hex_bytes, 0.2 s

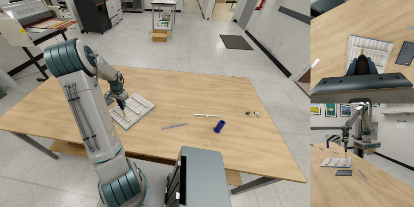R -227 622 571, -1 100 -1, -90 0 44, 30. Base. Head -80 47. Camera 786, 0 73 69, 100 0 0

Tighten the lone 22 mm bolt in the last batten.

7FC80080680D7E681CD2E800800800800800
